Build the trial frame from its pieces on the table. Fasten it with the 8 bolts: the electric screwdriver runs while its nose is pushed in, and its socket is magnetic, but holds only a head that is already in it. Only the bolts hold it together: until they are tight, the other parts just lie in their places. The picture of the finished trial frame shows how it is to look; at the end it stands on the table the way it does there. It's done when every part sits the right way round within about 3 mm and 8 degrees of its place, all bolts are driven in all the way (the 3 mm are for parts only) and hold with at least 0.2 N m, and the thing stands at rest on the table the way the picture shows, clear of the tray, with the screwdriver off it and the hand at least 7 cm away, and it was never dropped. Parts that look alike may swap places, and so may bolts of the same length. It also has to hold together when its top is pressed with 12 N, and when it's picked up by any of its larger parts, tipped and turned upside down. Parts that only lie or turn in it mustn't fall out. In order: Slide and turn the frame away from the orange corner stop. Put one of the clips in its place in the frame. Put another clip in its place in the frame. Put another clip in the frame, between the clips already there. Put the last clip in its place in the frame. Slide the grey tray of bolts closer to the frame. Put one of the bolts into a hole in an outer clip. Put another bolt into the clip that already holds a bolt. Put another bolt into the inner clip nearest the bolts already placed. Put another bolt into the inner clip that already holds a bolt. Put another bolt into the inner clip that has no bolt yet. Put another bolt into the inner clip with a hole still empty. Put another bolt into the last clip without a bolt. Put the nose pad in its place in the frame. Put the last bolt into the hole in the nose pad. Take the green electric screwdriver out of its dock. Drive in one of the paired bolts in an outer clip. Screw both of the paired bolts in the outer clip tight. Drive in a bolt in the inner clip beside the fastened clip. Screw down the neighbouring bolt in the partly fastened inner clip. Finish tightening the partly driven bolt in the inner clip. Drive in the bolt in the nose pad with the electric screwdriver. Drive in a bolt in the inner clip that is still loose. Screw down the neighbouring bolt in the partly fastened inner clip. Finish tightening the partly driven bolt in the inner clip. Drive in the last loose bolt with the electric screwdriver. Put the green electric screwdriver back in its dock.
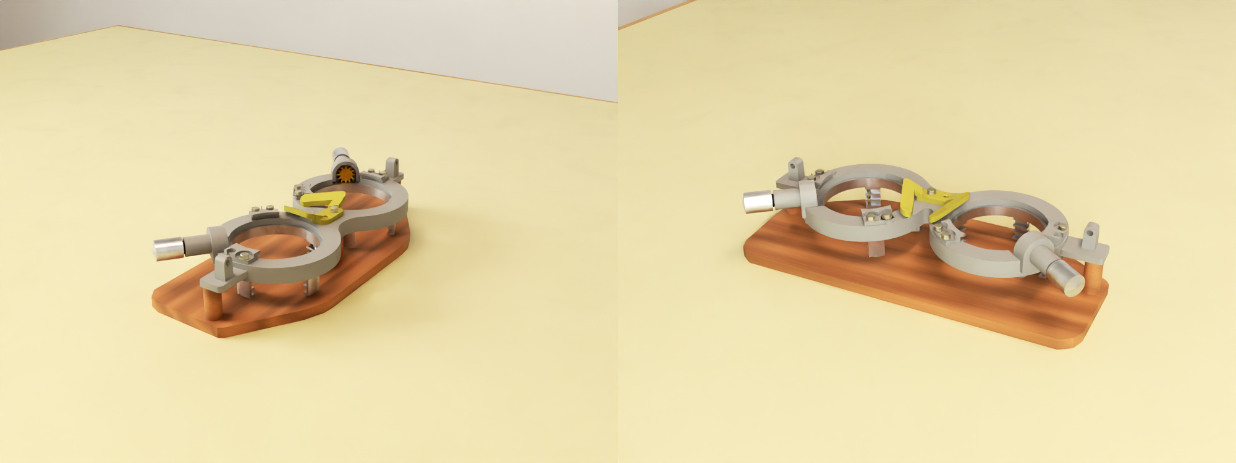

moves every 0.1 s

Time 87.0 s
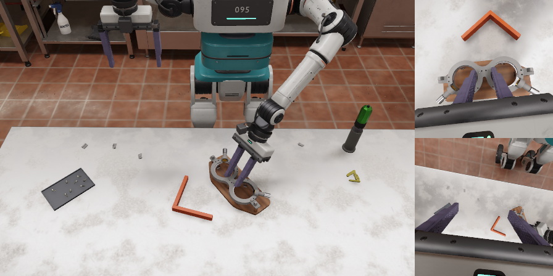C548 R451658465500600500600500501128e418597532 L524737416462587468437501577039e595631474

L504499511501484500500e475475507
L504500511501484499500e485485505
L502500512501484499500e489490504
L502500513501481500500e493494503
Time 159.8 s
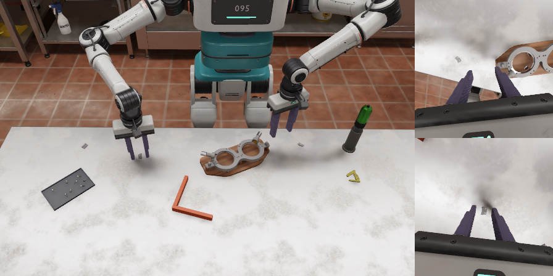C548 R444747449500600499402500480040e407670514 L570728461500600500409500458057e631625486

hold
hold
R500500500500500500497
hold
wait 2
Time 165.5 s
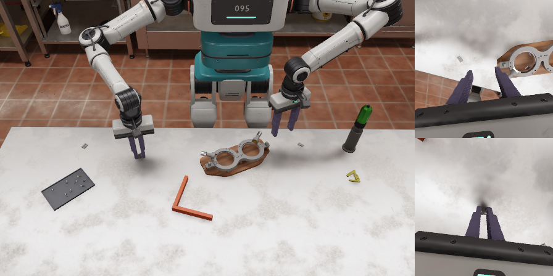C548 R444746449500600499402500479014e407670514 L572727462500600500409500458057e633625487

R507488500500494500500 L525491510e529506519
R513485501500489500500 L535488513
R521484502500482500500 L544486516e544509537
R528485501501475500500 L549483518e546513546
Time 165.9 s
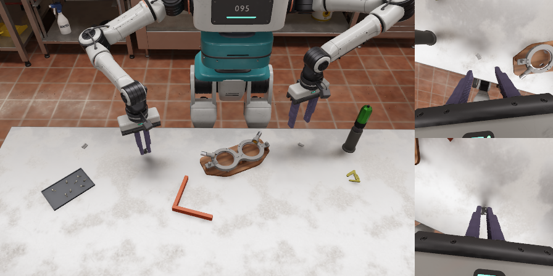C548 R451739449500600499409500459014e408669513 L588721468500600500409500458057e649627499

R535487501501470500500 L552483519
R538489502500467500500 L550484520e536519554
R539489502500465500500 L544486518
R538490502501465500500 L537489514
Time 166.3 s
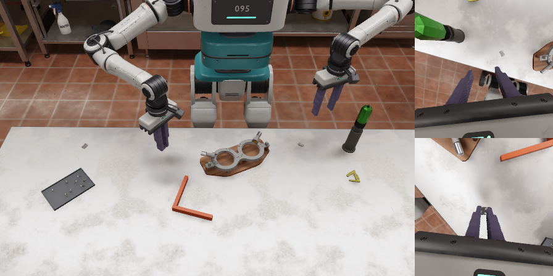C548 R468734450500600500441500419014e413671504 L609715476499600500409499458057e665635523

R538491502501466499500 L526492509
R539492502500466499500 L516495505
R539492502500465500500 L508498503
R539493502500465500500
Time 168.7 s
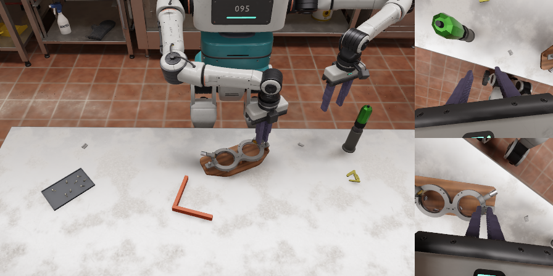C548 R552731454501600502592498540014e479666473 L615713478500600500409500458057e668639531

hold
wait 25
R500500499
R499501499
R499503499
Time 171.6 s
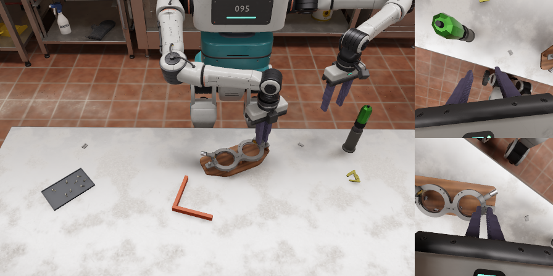C548 R552731454501600502592498540014e479666473 L615713478500600500409500458057e668639531

R499505499
R499506499
R499508500
R500509500
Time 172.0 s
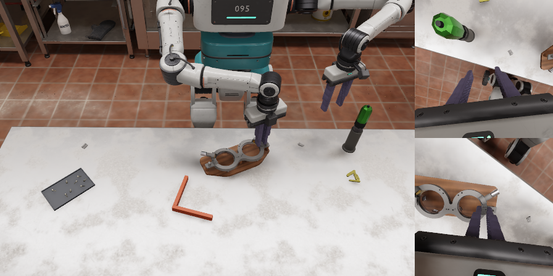C548 R552734453501600502592498540014e479667473 L615713478500600500409500458057e668639531

R500508500
R500505500
R500503500
hold
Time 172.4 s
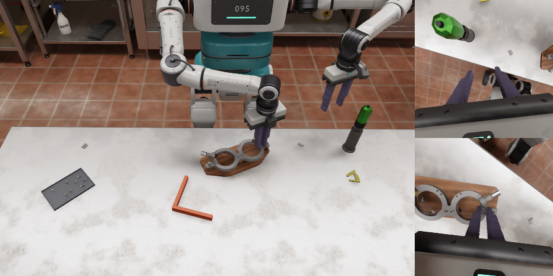C548 R552737453501600502592498540014e479668474 L615713478500600500409500458057e668639531

hold
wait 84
R500501500500500501504
hold
hold
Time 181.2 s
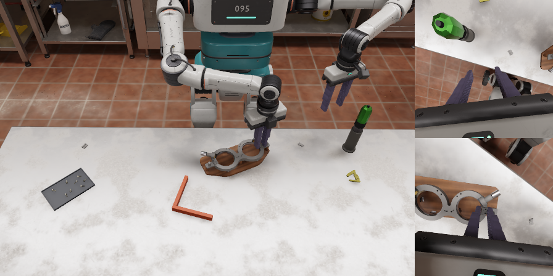C548 R552737453500600502592499540018e480668474 L615713478500600500409500458057e668639531

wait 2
R500500500
R500498500
R500495500
R500491500
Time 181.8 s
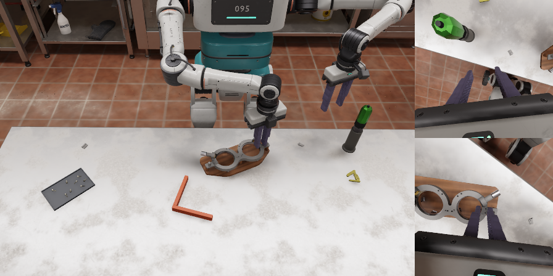C548 R551735453500600502592499540018e479668474 L615713478500600500409500458057e668639531

R498487500
R496485500500501500528
R487485501500505500500e487498499
R477487502500510500500
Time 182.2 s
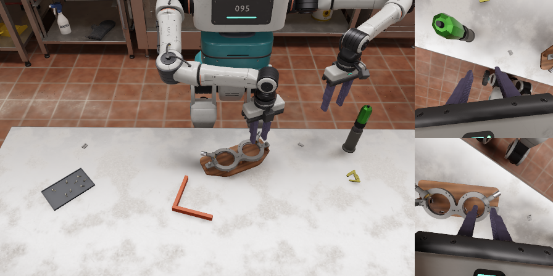C548 R547729454501600501594499535043e476666473 L615713478500600500409500458057e668639531

R465491502500515500500
R455495501501520500500
R449499501501523501500
R447501502501523501500
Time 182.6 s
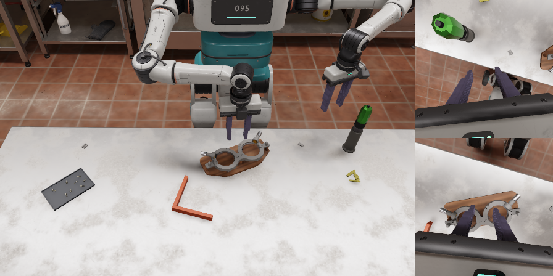C548 R528727454501600501600499505046e458666475 L615713478500600500409500458057e668639531

R447503502500523501500
R447505503500524501500
R447505503501524500500
R447503502501524500500
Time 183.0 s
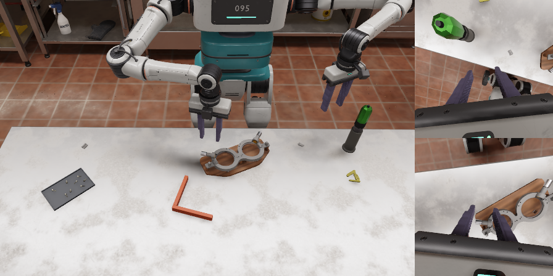C548 R504729455502600501595499468046e437667483 L615713478500600500409500458057e668639531

R446502502501524501500
R445504502501524501500
R446504502500524501500
R447503503500523501500
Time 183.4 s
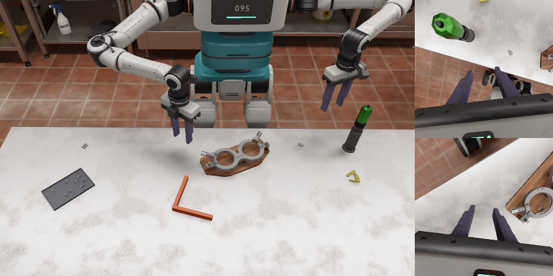C548 R480730457501600501577499436046e419666496 L615713478500600500409500458057e668639531

R447503503500523501500
R447503504500524500500
R446504504500524500500
R445506504501523501500
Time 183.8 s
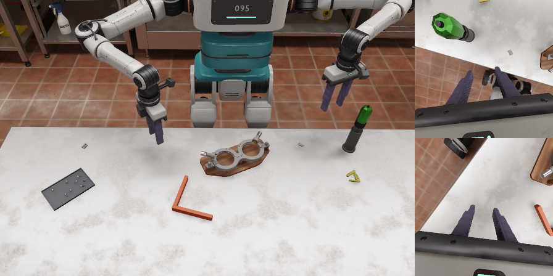C548 R456732458501600500549500413046e406663512 L615713478500600500409500458057e668639531

R445507504501523501500
R446507504500524500500
R447506503499524500500
R449505501500524501500
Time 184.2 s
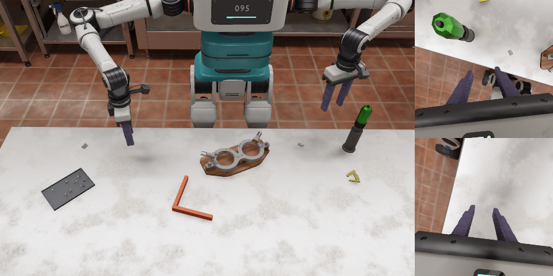C548 R433735460501600500515500401046e399658526 L615713478500600500409500458057e668639531

R449506501500524501500
R447508501500523500500
R446509502500523500500
R447509502500523501500
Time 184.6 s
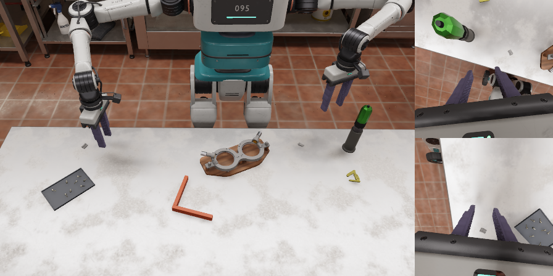C548 R409738460501600500478500402046e397655533 L615713478500600500409500458057e668639531

R452507502500521501500
R458506502499519501500
R468504502499514501500
R479502501500509500500
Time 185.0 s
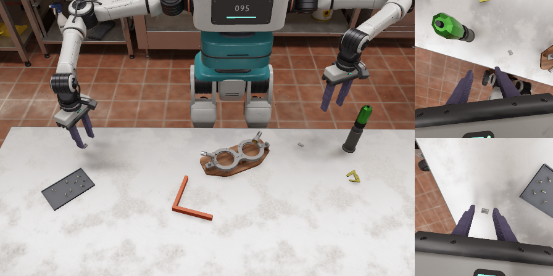C548 R393740461501600499455500411046e397655535 L615713478500600500409500458057e668639531

R490501500500504500500
hold
R500500500500500501500
hold
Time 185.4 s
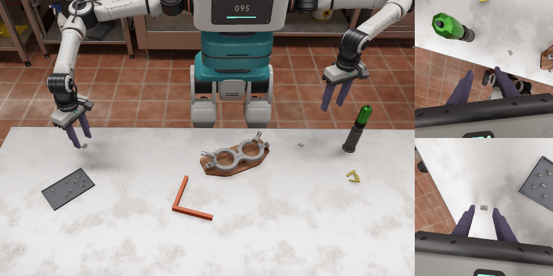C548 R391740461501600500452500412046e397655534 L615713478500600500409500458057e668639531

hold
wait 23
R500501500
R500503500
R500505500
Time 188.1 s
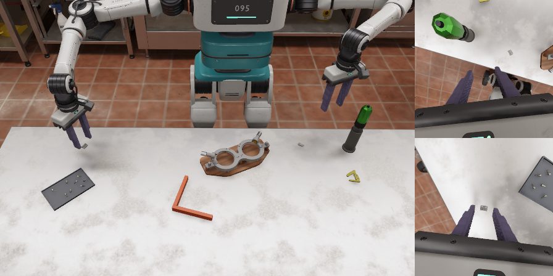C548 R391741461501600500452500412046e397655534 L615713478500600500409500458057e668639531

R499508501
R499510501
R500510500
R500509500
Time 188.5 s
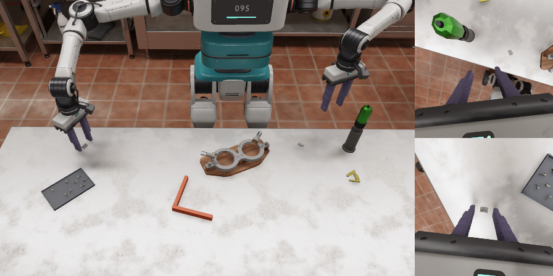C548 R391745461501600500453500412046e397656534 L615713478500600500409500458057e668639531

R500506500
R500503500
hold
R500501500
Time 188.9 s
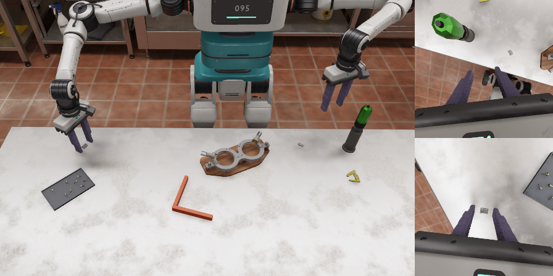C548 R391747461501600500452500412046e397657533 L615713478500600500409500458057e668639531

R500500500500500500497
R500500500
hold
hold
R500500500500500500497
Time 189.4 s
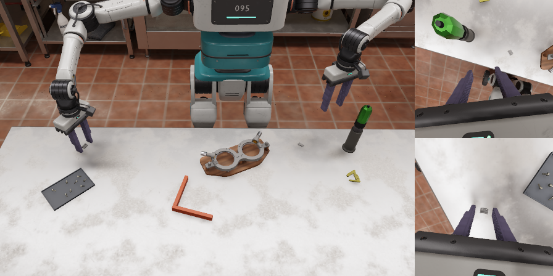C548 R391747462501600500452500412040e397657533 L615713478500600500409500458057e668639531

hold
R500500500500500500497
hold
R500500500500500500497
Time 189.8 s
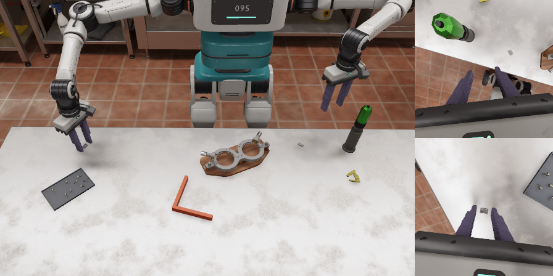C548 R391747462501600500452500412034e397657533 L615713478500600500409500458057e668639531

hold
R500500500500500500497
hold
R500500500500500500497
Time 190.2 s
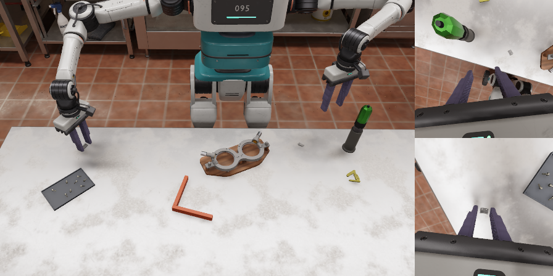C548 R391747462501600500452500412028e397657533 L615713478500600500409500458057e668639531

hold
R500500500500500500497
hold
R500500500500500500497
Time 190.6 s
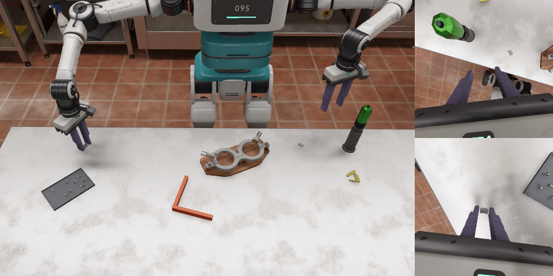C548 R391747462501600500452500412022e397657533 L615713478500600500409500458057e668639531

hold
R500500500500500500497
hold
R500500500500500500497
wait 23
R500498499
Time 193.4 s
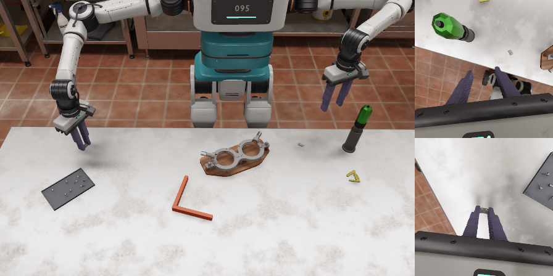C548 R391747462501600500452500412020e397657533 L615713478500600500409500458057e668639531

R500494499
R505490499500498500500
R512487499500495500500
R521487498500492500500
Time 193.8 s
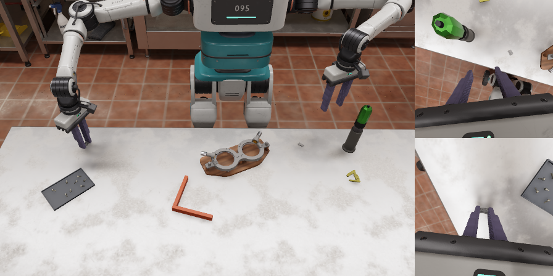C548 R394743461501600500456500410020e397656534 L615713478500600500409500458057e668639531

R531488497500488500500
R541489497500484500500
R548491496500481500500
R551492496500480500500
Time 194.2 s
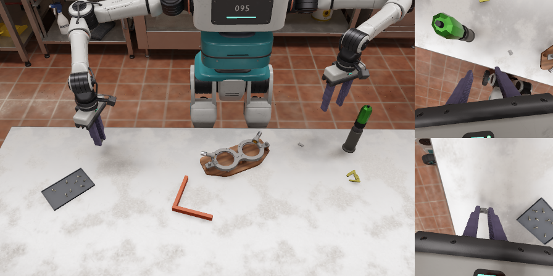C548 R411738460500600499477499403020e397656533 L615713478500600500409500458057e668639531

R552492495500480499500
R552493494500480499500e506505481
R551494494500480500500
R551494495500480500500
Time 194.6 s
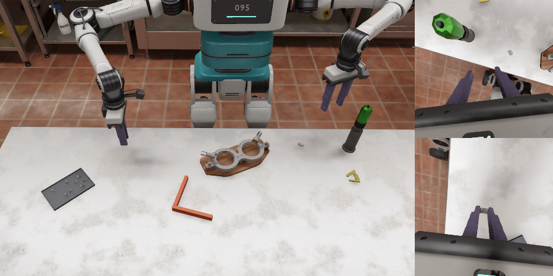C548 R433735457500600499508499400020e400658525 L615713478500600500409500458057e668638531

R552494495500480500500 L500500500
R552493494500480500500
R552494494500480499500
R552495494500480499500e520508467
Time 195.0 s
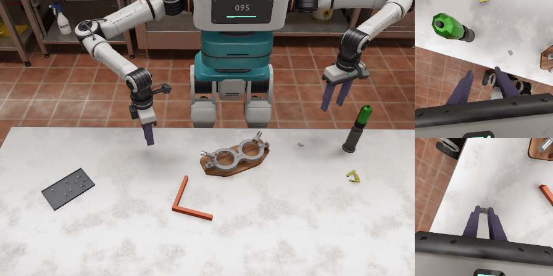C548 R456732455501600499538499408020e406664512 L615713478500600500409500458057e668638531

R551496494500480500500
R552495496500480500500
R552495498500480500500
R552496497500480500500
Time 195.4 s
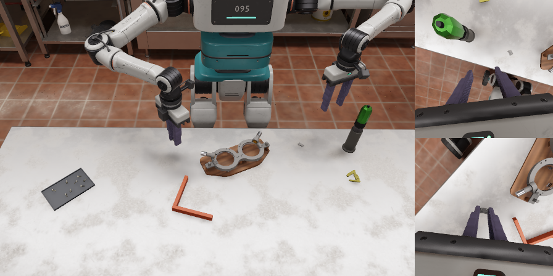C548 R479730453500600499565499424020e418667497 L615713478500600500409500458057e668639531

R552497495500480500500
R552498495500480500500
R552499495499480499500
R550500494499480499500
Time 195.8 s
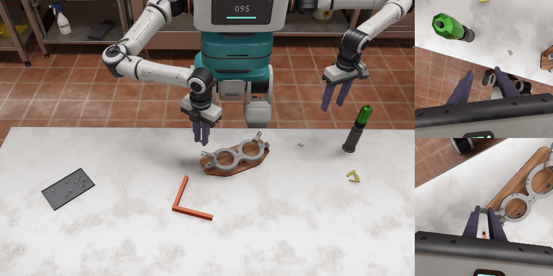C548 R502729451501600499585499447020e435668484 L615713478500600500409500458057e668639531

R548500493499481500500
R541501495499484500500
R531504497500488500500
R519505498500493499500
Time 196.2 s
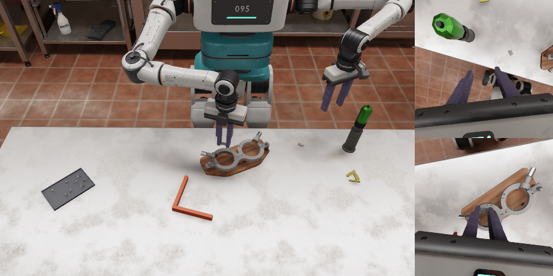C548 R520730448500600499595500470020e451668477 L615713478500600500409500458057e668639531

R510505499499496499500
R504504500
hold
hold
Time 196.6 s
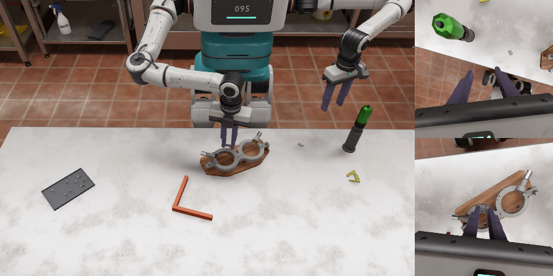C548 R523731448501600498596499473020e452669477 L615713478500600500409500458057e668639531

hold
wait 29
R500501500
R500502500
R500504500
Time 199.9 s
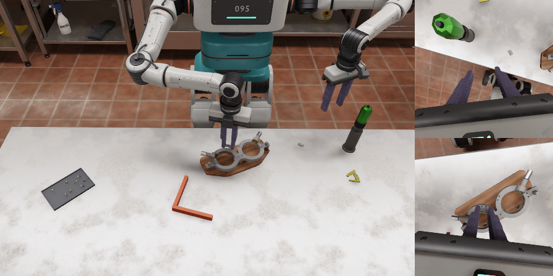C548 R523732448501600498596499473020e452669477 L615713478500600500409500458057e668639531

R500506500
R500507500
R499508500
R499508500
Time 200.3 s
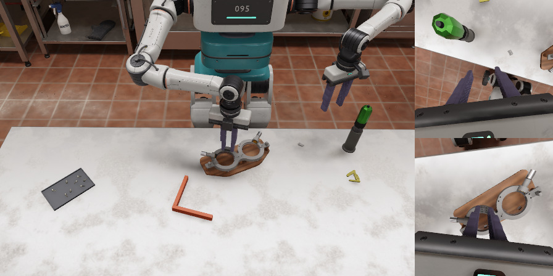C548 R523735448501600498596499473020e452670477 L615713478500600500409500458057e668639531

R500506500
R500504500
hold
hold
hold
hold
hold
R500501500
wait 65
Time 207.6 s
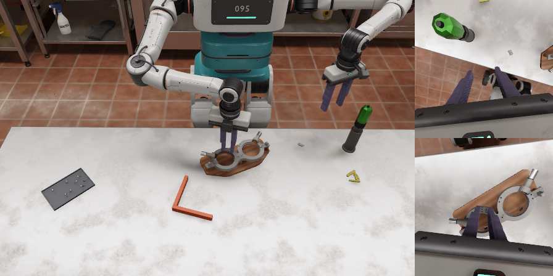C548 R523737448501600498596499473020e452671477 L615713478500600500409500458057e668639531

R500501500501500500504
hold
hold
hold
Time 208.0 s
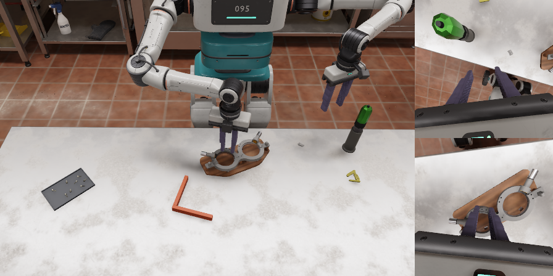C548 R523737448501600499596499473024e453671477 L615713478500600500409500458057e668639531

L499501500500501501490
R500499500 L494503501498504502500
R500497500 L488506502495509503500
R500494500 L481511503491516506500
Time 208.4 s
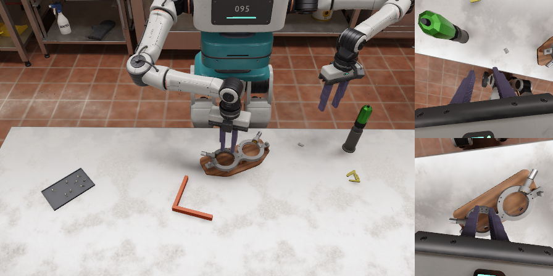C548 R523736448501600499596499473024e452671477 L611715478496600495405495468047e669640532

R500492500 L476516503488521508500
R500489500 L473519500484525509500
R500487500 L472521496481528508500
R500486500 L475522491479529507500
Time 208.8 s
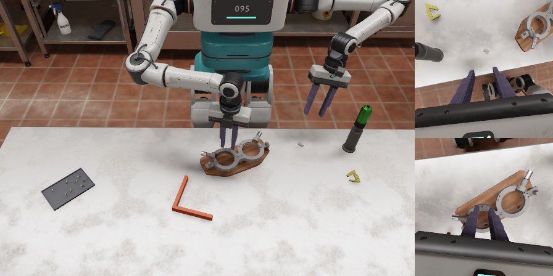C548 R523731448501600499596499473024e452669477 L599723478479595476402481510047e671647542

R500487500 L479523486477529506500
R499490500 L483523479475528504500
R499493500 L486522474475525502500
R500497500 L490519473477521501500
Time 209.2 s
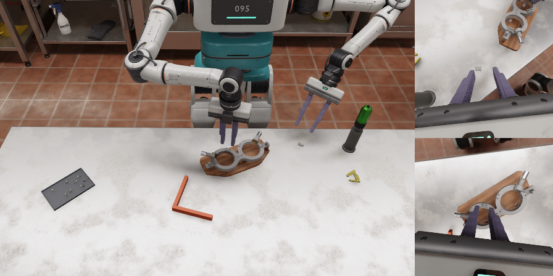C548 R522727448501600499596499473024e452667476 L592733469461581456416488553047e671650545

L493516475480517501500
L496511481485512500500e499504490
L499507488490507500500
L500503495
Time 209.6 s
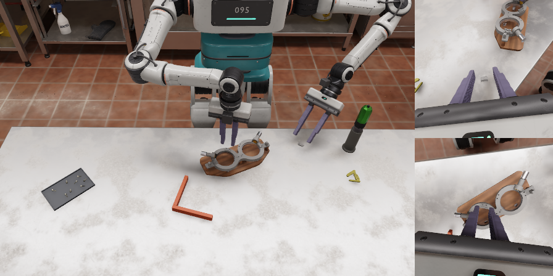C548 R522727448501600499596499473024e452667476 L590737462452571448426500567047e671652541

hold
hold
hold
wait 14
L500501499
